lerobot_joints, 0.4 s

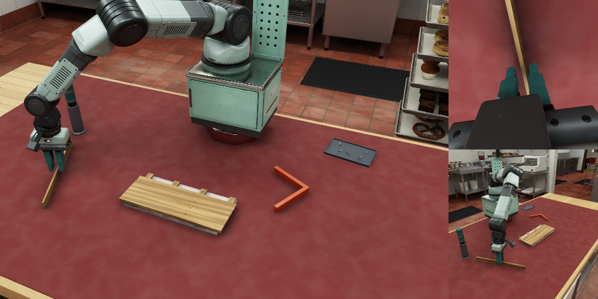R joints 19 70 -34 81 50 40 82, 442 -399 37, 3 -6 -100, -44 90 -7, 18. Camera 1157 458 811, -74 -32 -59, -39 92 -1
{"j1.pos": 18.8, "j2.pos": 70.3, "j3.pos": -34.0, "j4.pos": 80.7, "j5.pos": 49.7, "j6.pos": 40.1, "j7.pos": 82.3, "grip.pos": 20}

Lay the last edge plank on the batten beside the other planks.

{"j1.pos": 19.6, "j2.pos": 71.7, "j3.pos": -33.9, "j4.pos": 78.8, "j5.pos": 49.7, "j6.pos": 40.4, "j7.pos": 82.6, "grip.pos": 20}
